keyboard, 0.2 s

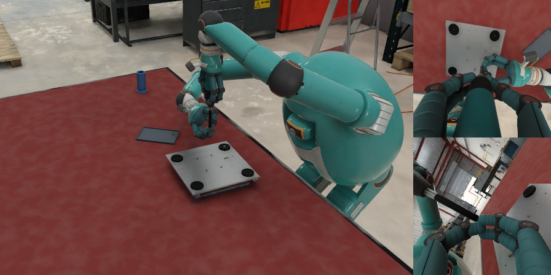R 33 764 1311, 40 0 -92, -51 83 -22, 0, tips 0 -4 128, 12 3 130, -12 2 130. L 24 643 1311, 2 100 -1, -50 1 86, 22, tips 0 19 145, 12 -18 146, -12 -21 146. Base. Camera 913, 1 52 86, 100 -2 0

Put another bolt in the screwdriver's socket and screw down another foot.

L> w1 e23 x15
